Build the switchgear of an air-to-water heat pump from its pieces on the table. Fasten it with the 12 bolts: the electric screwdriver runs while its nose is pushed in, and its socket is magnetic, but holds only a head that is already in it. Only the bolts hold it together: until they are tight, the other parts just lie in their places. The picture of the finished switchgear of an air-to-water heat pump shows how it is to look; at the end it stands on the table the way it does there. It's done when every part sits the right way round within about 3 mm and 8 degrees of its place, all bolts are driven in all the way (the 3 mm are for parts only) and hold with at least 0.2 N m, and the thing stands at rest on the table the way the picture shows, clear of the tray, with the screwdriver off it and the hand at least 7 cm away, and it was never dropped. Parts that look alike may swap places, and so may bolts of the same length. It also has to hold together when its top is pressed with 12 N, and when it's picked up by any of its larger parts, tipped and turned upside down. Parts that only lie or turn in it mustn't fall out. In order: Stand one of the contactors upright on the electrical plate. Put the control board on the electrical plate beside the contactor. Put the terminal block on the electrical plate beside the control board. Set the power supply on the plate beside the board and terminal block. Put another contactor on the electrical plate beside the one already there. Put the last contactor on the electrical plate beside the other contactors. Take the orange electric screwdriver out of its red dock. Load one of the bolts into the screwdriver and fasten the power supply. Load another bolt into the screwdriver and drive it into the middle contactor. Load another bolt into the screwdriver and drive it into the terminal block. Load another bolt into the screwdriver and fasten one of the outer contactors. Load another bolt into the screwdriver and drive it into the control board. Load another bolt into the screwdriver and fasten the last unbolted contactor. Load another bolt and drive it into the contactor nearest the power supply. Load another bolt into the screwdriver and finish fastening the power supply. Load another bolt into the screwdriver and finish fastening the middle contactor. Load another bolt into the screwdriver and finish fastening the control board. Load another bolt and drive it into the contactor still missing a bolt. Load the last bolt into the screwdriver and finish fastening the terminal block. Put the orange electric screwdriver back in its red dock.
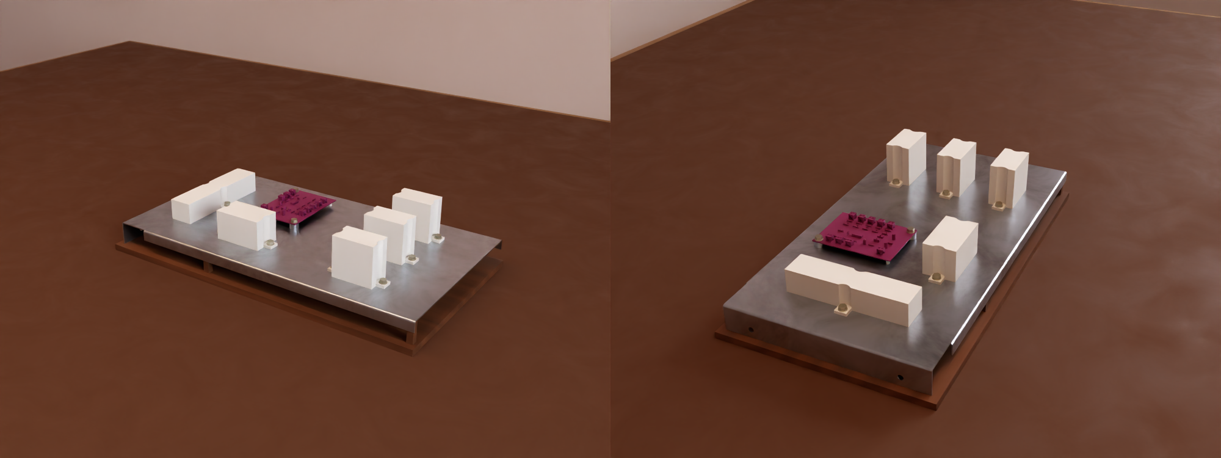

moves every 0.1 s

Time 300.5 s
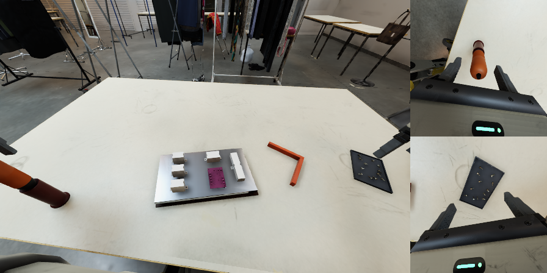C546 R648587315500600500599500512110e628524246 L388566289499600500484500599075e375518219 E506546

L500526500e502503497
Re500500499 L501523499
L501515500e500502499
Re499496500 L500509500
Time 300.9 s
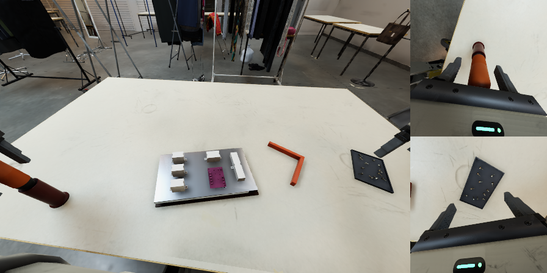C546 R648586315500600500599500512110e628524246 L389574289499600500484500599075e375516218 E506546

hold
hold
hold
L500502500500500499460
L500502500500500499460
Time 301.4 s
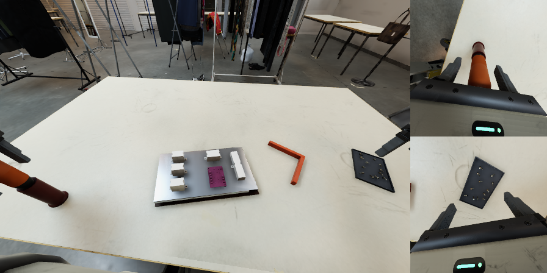C546 R648585315500600500599500512110e627523246 L388573289499600501484499599066e375517218 E506546

L499502500499500500460
L499502500499500500463
hold
hold
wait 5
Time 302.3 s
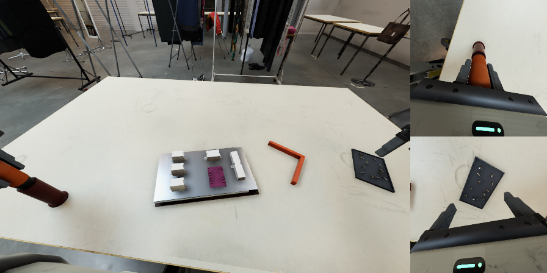C546 R648585315500600500599500512110e627523246 L388573289500600500484500599034e375517219 E506546

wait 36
E493500
E474500
E451500
E441500
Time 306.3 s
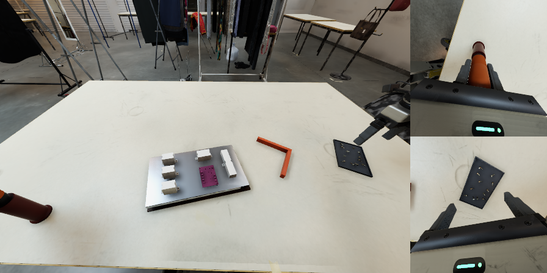C546 R636585333500600500597500524110e624523262 L382573275500600500472500596034e377517203 E499546

E452500
hold
hold
hold
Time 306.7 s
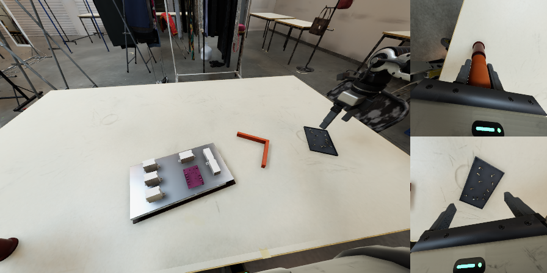C546 R621585350500600500593500536110e619523278 L377573259500600500460500592034e382517187 E492546

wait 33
L499500499
L500497499
L500489500
L500478500
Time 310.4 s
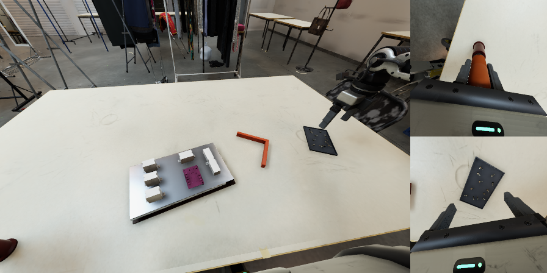C546 R621585350500600500593500536110e619523278 L377570259500600500460500592034e382517187 E492546

L500467501
L500460500
L499455499501500501500e500491503
L499453499501500502500e504479502
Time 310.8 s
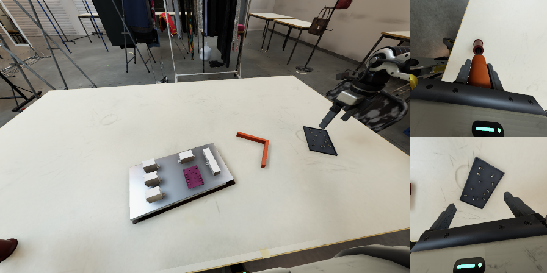C546 R621585350500600500593500536110e619523278 L377553259499600501460499591034e382516188 E492546

L499453499502500505500e509470499
L498454501505500510500e512472496
L496461502508500515500
L495473503510500519500
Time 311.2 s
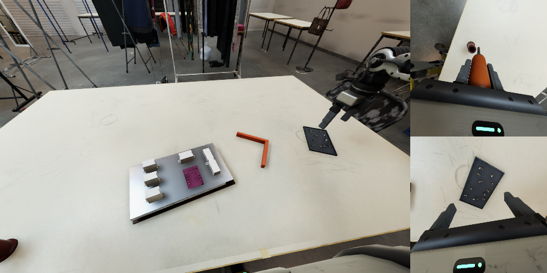C546 R621585350500600500593500536110e619523278 L376535259481598509461484591034e386505187 E492546

L495490503511500521500
L496506503510500521500
L496514503508500518500
L497514502506500513500
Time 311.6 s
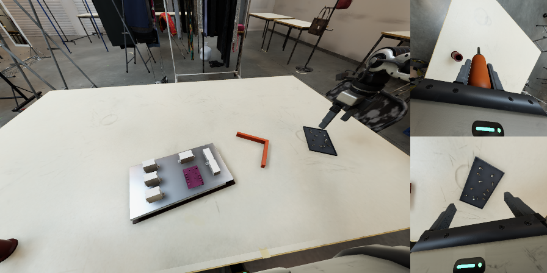C546 R621585350500600500593500536110e619523278 L374538261454586522469461587034e391507180 E492546

L499509501504500507500
hold
hold
hold
hold
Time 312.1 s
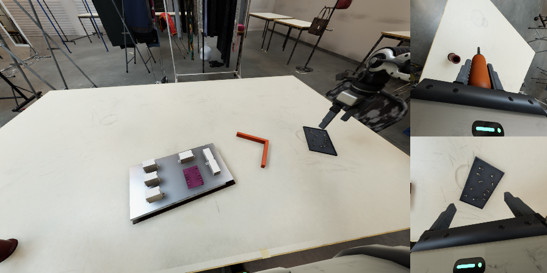C546 R621585350500600500593500536110e619523278 L374540261451584524471458586034e392508177 E492546

hold
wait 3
Le492514504
Le484527508
Le482529511
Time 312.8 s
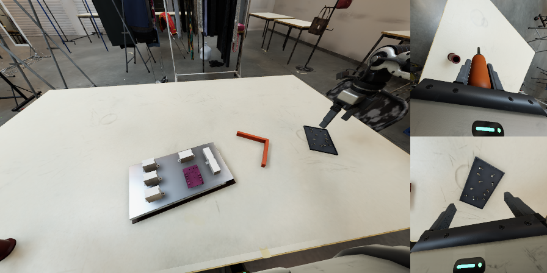C546 R621584350500600500593500536110e619523278 L374538261451584524471458586034e389513179 E492546

Le483526513
Le485525514
Re500498499 Le487524514
Le488522514
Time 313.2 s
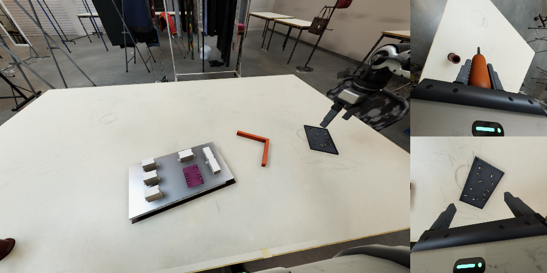C546 R621584350500600500593500536110e619522278 L374538261451584524471458586034e383523185 E492546

Le490519514
Re501498499 Le491518514
Re501494500 Le493514511
hold
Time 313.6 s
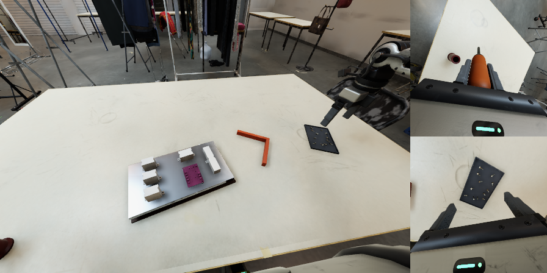C546 R621583350500600500593500537110e619522278 L374538261451584524471458586034e379531191 E492546

hold
hold
hold
hold
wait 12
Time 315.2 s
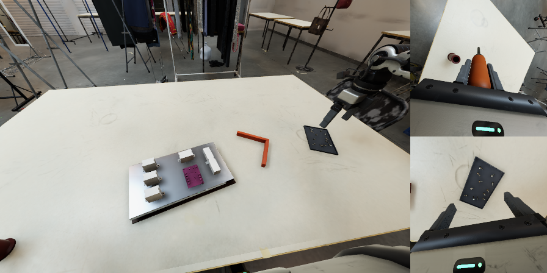C546 R621584350500600500593500536110e619522278 L374538261451584524471458586034e379531191 E492546

L502499502500501501500
L506499507500504501500e499495502
L511499515500507500500e497489506
Re500502499 L517498526500511500500e493485515
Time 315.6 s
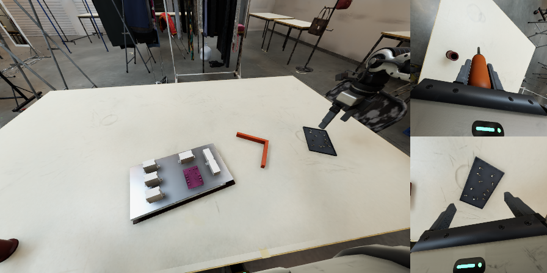C546 R621586350500600500593500536110e619522278 L377540266453584528478458588034e378531192 E492546

L524498534500515501500
L530498539500518501500
L532497539501519501500
L535498536500519500500
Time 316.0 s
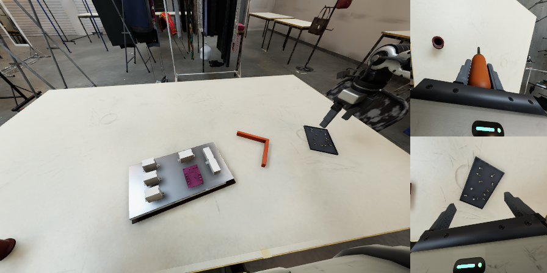C546 R621584350500600500593500536110e619522278 L390538282461583539502458591034e372526209 E492546

L538497534500518500500
L540498531500518501500
L541499528500518501500
L544498524500517500500e505498549
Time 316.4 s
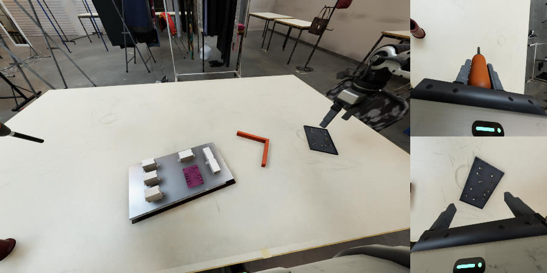C546 R621584350500600500593500536110e619522278 L408537295472583548527459587034e371528233 E492546

L546497519498514500500e509489546
Re500502499 L549497511496510499500e513479545
L551496504494506498500e518472544
L553496500493504497500e522465540
